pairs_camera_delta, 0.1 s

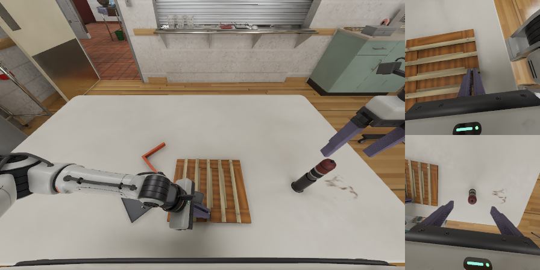R 413 46 381, 0 67 75, 100 0 0, 114. L 11 284 491, 48 59 65, -2 74 -67, 6. Base. Head 0 48. Camera 590, 0 -67 -74

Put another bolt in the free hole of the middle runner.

R: position x=+0 y=+0 z=+0 | L: position x=+0 y=+2 z=+3 rotation rx=+0.0 ry=-0.2 rz=+0.1 grip=-6 | base forward=+0 left=+0 turn_left=+0.0
